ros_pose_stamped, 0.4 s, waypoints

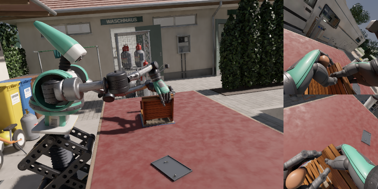R 634 -1 164, 5 44 -90, 38 -84 -39, 1, tips 28 48 123, 18 74 123, 3 53 127, -12 53 120, -28 103 103. L 665 22 192, -12 -96 -24, -99 12 1, 41, tips 11 -7 124, 21 -62 126, 4 -63 125, -13 -63 121, -28 -65 109. Base. Camera 358 -1144 481, 12 97 -22, 99 -14 -9
right_pose: {position: {x: 0.6339, y: -0.0006, z: 0.1639}, orientation: {x: -0.956, y: -0.185, z: -0.067, w: 0.217}}
right_gripper: {position: 0.0008}
right_thumb: {thumb_x: 0.0280, thumb_y: 0.0477, thumb_z: 0.1233}
right_index: {index_x: 0.0182, index_y: 0.0740, index_z: 0.1228}
right_middle: {middle_x: 0.0026, middle_y: 0.0530, middle_z: 0.1269}
right_ring: {ring_x: -0.0121, ring_y: 0.0530, ring_z: 0.1198}
right_little: {little_x: -0.0282, little_y: 0.1025, little_z: 0.1031}
left_pose: {position: {x: 0.6654, y: 0.0223, z: 0.1919}, orientation: {x: 0.524, y: -0.589, z: 0.405, w: 0.462}}
left_gripper: {position: 0.0405}
left_thumb: {thumb_x: 0.0107, thumb_y: -0.0070, thumb_z: 0.1238}
left_index: {index_x: 0.0207, index_y: -0.0625, index_z: 0.1256}
left_middle: {middle_x: 0.0039, middle_y: -0.0627, middle_z: 0.1251}
left_ring: {ring_x: -0.0128, ring_y: -0.0628, ring_z: 0.1214}
left_little: {little_x: -0.0275, little_y: -0.0647, little_z: 0.1094}
base: {forward: 0.0000, left: 0.0000, turn_left: 0.000}

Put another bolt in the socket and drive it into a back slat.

right_pose: {position: {x: 0.6321, y: 0.0090, z: 0.1647}, orientation: {x: -0.956, y: -0.201, z: -0.062, w: 0.207}}
right_gripper: {position: 0.0000}
right_thumb: {thumb_x: 0.0222, thumb_y: 0.0881, thumb_z: 0.0975}
right_index: {index_x: 0.0205, index_y: 0.0555, index_z: 0.1204}
right_middle: {middle_x: 0.0058, middle_y: 0.0333, middle_z: 0.1174}
right_ring: {ring_x: -0.0117, ring_y: 0.0524, ring_z: 0.1198}
right_little: {little_x: -0.0281, little_y: 0.1030, little_z: 0.1031}
left_pose: {position: {x: 0.6599, y: 0.0034, z: 0.1877}, orientation: {x: 0.515, y: -0.590, z: 0.406, w: 0.470}}
left_gripper: {position: 0.0253}
left_thumb: {thumb_x: 0.0150, thumb_y: -0.0320, thumb_z: 0.1244}
left_index: {index_x: 0.0208, index_y: -0.0623, index_z: 0.1249}
left_ring: {ring_x: -0.0127, ring_y: -0.0633, ring_z: 0.1212}
left_little: {little_x: -0.0277, little_y: -0.0647, little_z: 0.1093}
base: {forward: -0.0001, left: -0.0001, turn_left: 0.000}
